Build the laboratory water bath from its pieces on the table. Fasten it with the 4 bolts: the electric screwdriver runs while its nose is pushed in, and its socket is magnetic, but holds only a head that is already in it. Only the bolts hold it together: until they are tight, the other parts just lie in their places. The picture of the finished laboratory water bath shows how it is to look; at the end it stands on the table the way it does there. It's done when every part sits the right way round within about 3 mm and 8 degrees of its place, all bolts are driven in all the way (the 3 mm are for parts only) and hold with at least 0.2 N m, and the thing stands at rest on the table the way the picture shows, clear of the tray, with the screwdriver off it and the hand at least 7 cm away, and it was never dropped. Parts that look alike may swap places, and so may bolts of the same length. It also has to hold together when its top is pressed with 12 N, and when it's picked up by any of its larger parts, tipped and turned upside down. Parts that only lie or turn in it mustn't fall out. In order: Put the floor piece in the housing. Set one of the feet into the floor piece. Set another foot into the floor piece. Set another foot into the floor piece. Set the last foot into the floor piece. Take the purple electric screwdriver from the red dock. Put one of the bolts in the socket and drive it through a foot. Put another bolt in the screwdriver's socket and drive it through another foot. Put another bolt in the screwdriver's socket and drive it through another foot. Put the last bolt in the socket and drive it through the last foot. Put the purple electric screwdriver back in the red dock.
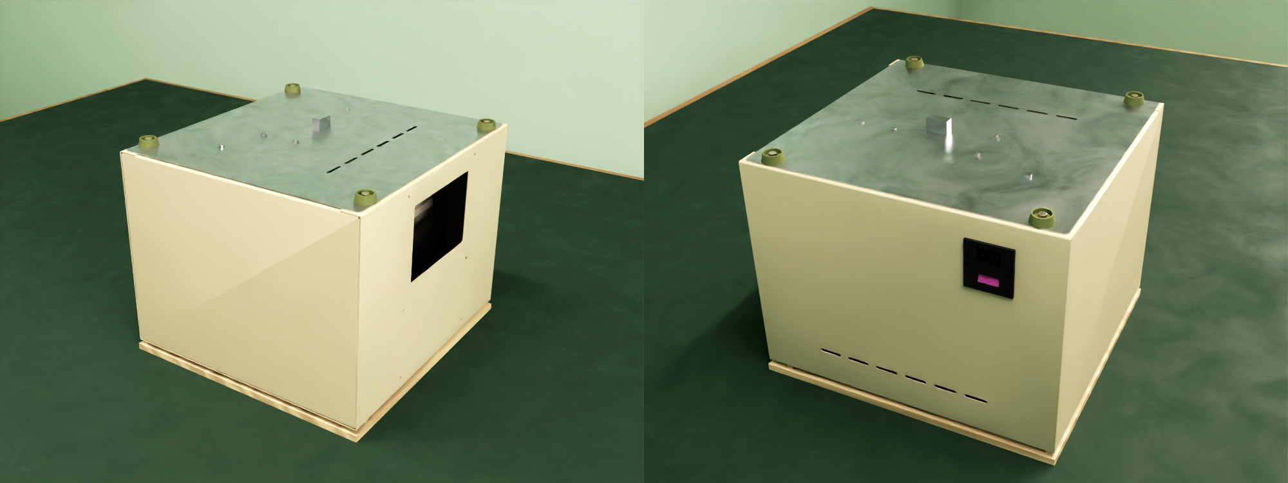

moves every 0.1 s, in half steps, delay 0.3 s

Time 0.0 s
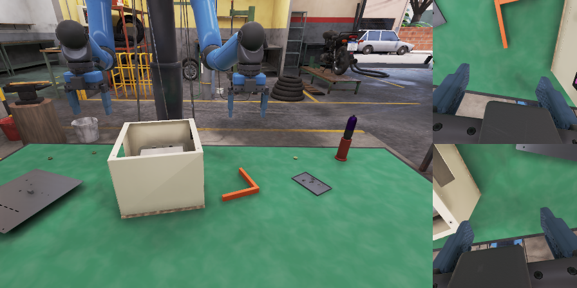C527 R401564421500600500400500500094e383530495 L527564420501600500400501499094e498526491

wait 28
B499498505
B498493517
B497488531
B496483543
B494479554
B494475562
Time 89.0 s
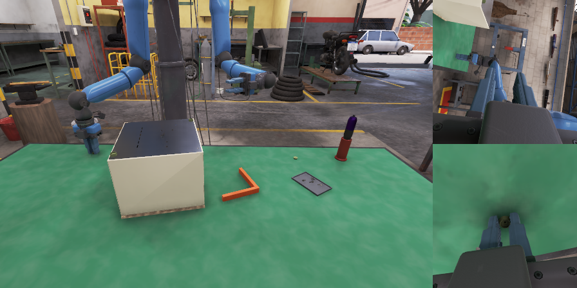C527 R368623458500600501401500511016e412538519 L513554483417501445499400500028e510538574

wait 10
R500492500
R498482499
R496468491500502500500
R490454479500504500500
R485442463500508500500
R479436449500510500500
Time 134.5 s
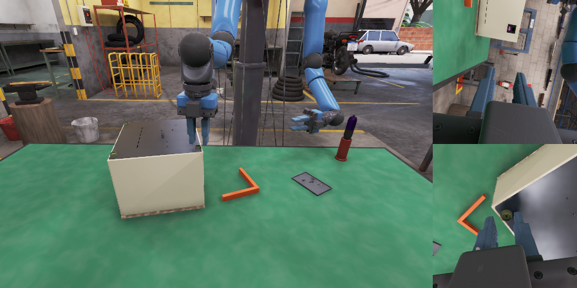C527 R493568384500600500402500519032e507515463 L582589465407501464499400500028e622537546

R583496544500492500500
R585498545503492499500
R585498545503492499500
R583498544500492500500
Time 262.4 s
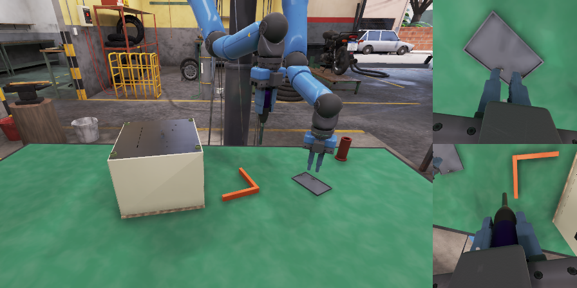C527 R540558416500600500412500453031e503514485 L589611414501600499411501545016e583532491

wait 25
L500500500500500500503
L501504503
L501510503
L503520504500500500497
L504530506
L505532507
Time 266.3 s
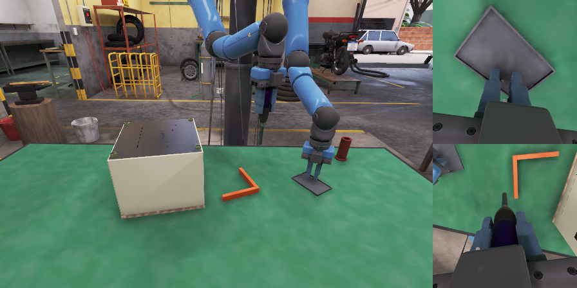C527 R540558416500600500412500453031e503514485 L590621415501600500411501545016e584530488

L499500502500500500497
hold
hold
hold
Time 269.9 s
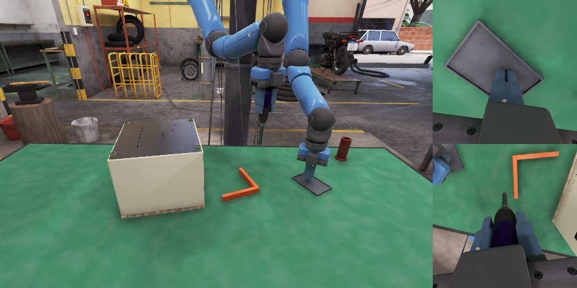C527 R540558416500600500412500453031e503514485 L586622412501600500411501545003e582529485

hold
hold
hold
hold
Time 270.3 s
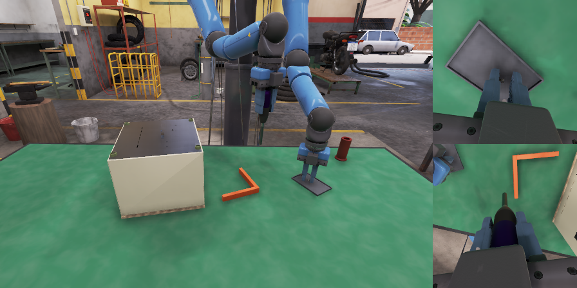C527 R540558416500600500412500453031e503514485 L586621412501600499411502545014e582529485

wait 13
L500494500500496500500
L500488500500488500505
L502482501498468499500
L505476503496444495500
L506476501495422493500
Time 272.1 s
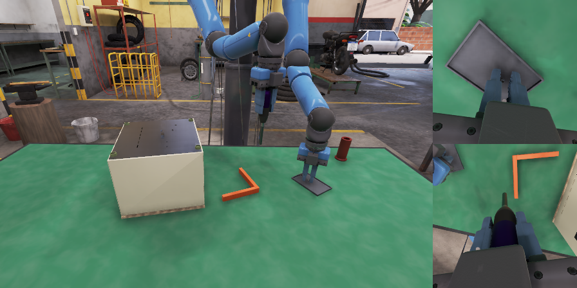C527 R540558416500600500412500453031e503514485 L586621412501600499410502543014e582529486

L507482499492404494500
L508484497489396495500
L509482500488396496500
L508484502488402496500
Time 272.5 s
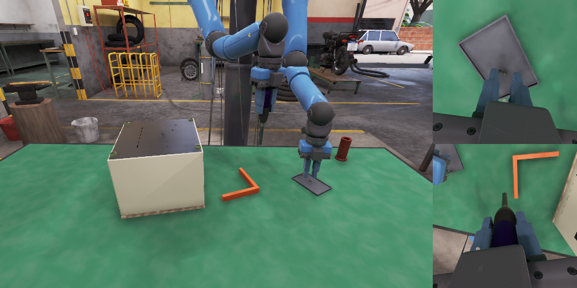C527 R540558416500600500412500453031e503514485 L587616412506600497400506495019e582531490

L506486501487410495503
L504488500488430496500
L503492499491454500500
L502496501496478500497
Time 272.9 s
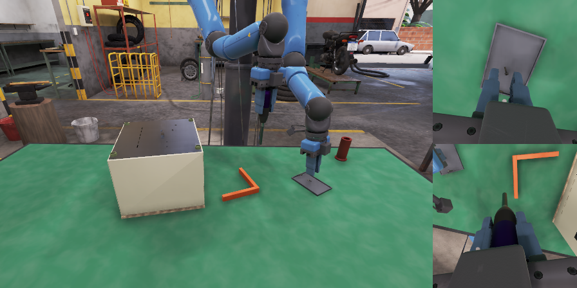C527 R540558416500600500412500453031e503514485 L589613412512599494432504427019e581532493

hold
hold
L500500500500500500500
hold
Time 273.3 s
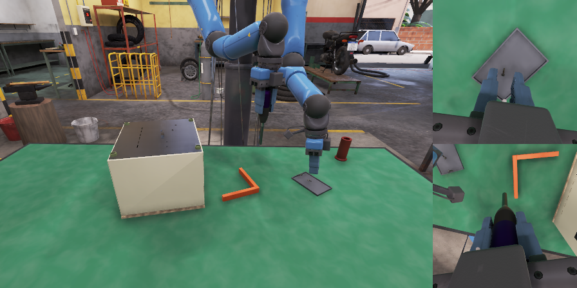C527 R540558416500600500412500453031e503514485 L590611412515599493457500410022e581533494

hold
hold
hold
L499498502500500500503
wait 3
L500500500500500500497
hold
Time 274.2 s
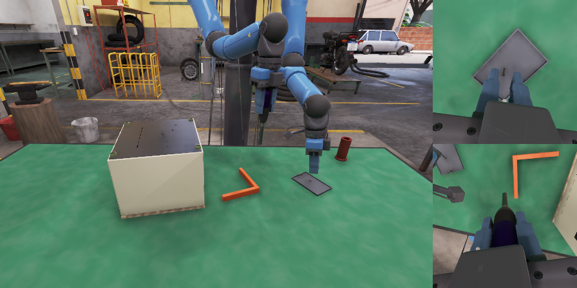C527 R540558416500600500412500453031e503514485 L590611412515599493457500410019e581533494

hold
hold
hold
hold
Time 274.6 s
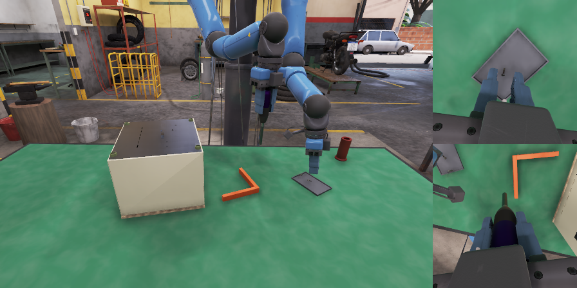C527 R540558416500600500412500453031e503514485 L590611412515599493457500410018e581533493

hold
L502498501500500500503
hold
L499500502
hold
L499500502500500500497
L500498500
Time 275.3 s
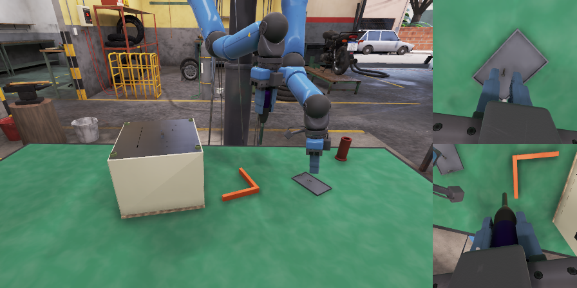C527 R540558416500600500412500453031e503514485 L590611412515599493457500410018e581533493

hold
hold
hold
hold
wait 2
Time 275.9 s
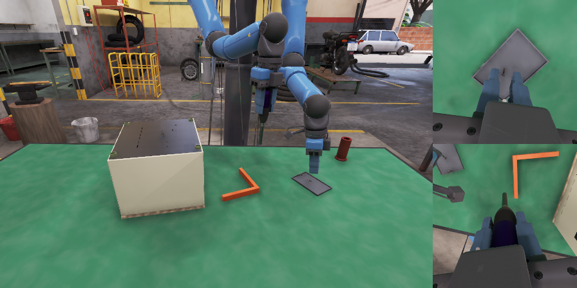C527 R540558416500600500412500453031e503514485 L590611412515599493457500410018e581533493

hold
L499500502500500500503
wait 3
L500498500500500500497
L502502501500500500492
L503510499
L503520499500500500495
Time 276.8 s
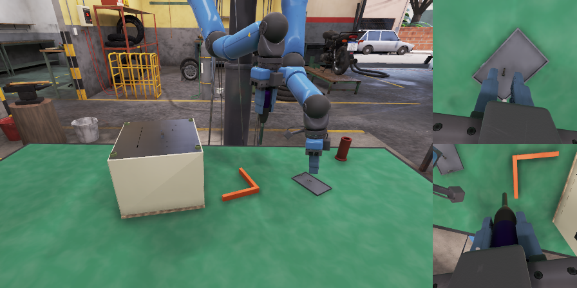C527 R540558416500600500412500453031e503514485 L590611412515599493457500410021e581533493

L503528499
L504532497
L504532497
L503526499
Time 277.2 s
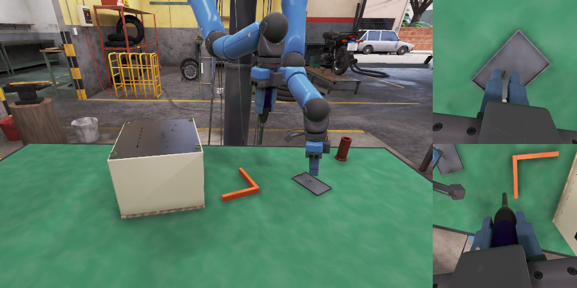C527 R540558416500600500412500453031e503514485 L590616412515599493457500410012e581532492

L503516499
L503510499
L502506501
hold
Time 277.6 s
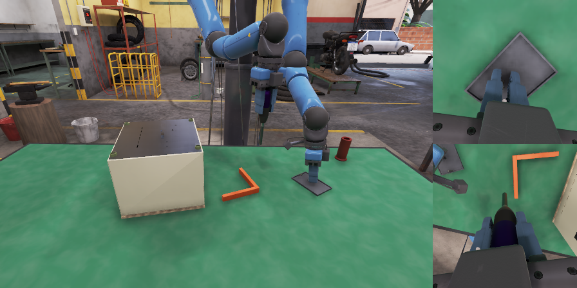C527 R540558416500600500412500453031e503514485 L591621411515599493457500410012e581531489

L499502502
L499502502500500500495
hold
hold
L500502500500500500497
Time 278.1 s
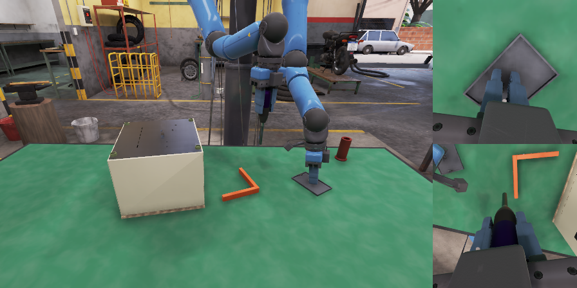C527 R540558416500600500412500453031e503514485 L591622411515599493457500410012e581530487

hold
hold
hold
L500502500500500500497
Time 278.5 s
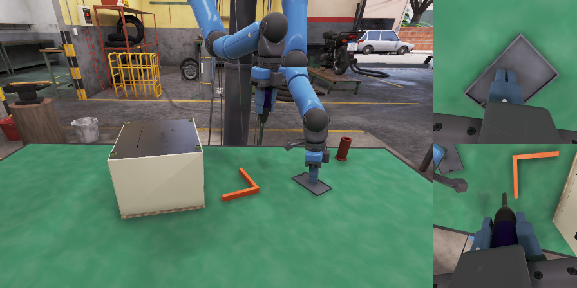C527 R540558416500600500412500453031e503514485 L591622411515599493457500410002e581530487

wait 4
L500500500500500500509
L499494502
L495484504499500502500
L486474506500500509500
L478468509502498519509
L467468512503494533500
L456474516506494546500
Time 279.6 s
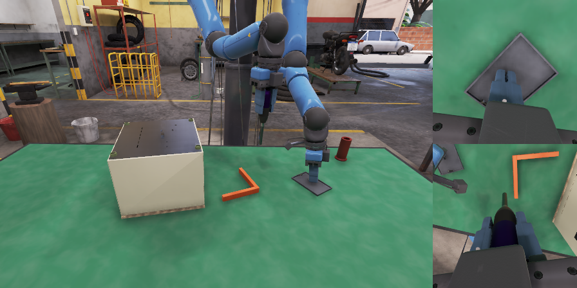C527 R540559416500600500412500453031e503514485 L590620412513599493457499410002e581532490

L450476515506492555500
L447476516503488560500
L445476515502484562500
L444476514500482561500
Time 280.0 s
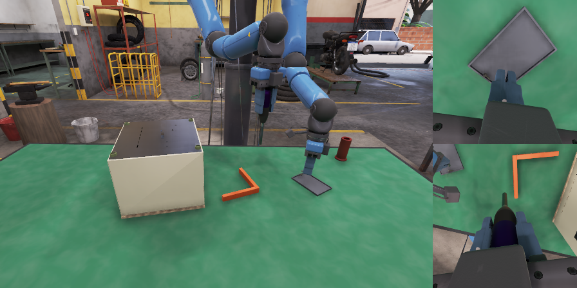C527 R540558416500600500412500453031e503514485 L583614414491599495461492408002e583532493

L444474512499480560500
L446474513499476560500
L448474509500474558500
L449476508498470557500
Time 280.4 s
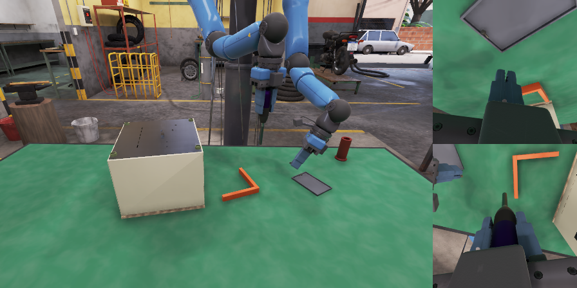C527 R540558416500600500412500453031e503514485 L571609417449586494478480405002e587533495

L450476506498466557500
L450476506497464555500
L451474504499460551500
L454476506500458549500
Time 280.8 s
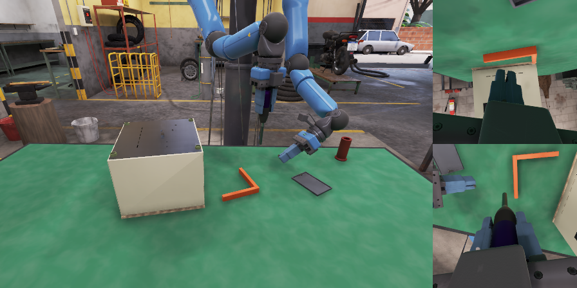C527 R540558416500600500412500453031e503514485 L558603420417551477512476404002e587535501

L459478501499458547500
L462482496500460540500
L465488489501468530500
L470494485501478521500
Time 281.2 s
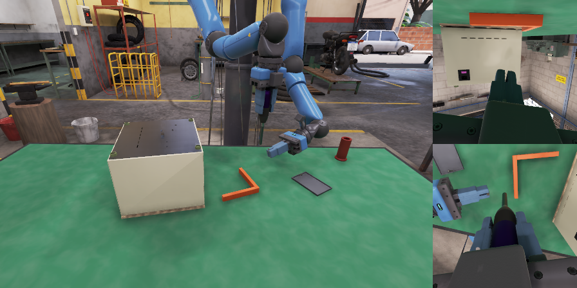C527 R540558416500600500412500453031e503514485 L547598421415517451548487413002e584537510

L475496487
L485498490501496503500
L492498494
hold
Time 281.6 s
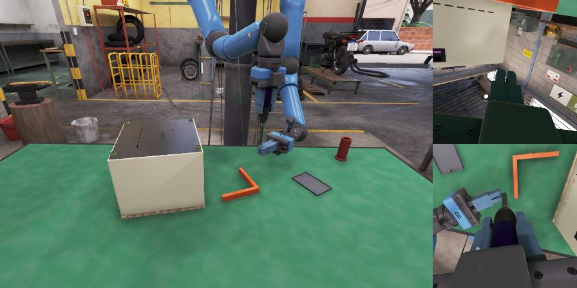C527 R540558416500600500412500453031e503514485 L540596418425500434566499425002e581537512

hold
hold
hold
hold
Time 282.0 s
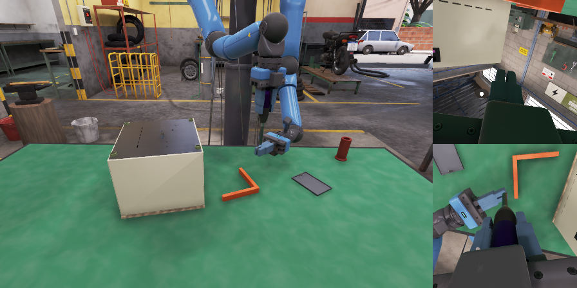C527 R540558416500600500412500453031e503514485 L538596417426500433567500426002e581537511

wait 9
R499498502
R498504508
R497508514
R498510513
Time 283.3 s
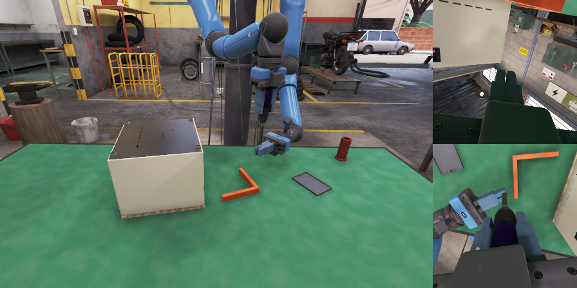C527 R540558416500600500412500453031e503514485 L538596417426500433567500426002e581537511

R498510508
R498508504
R498506499
R498506499
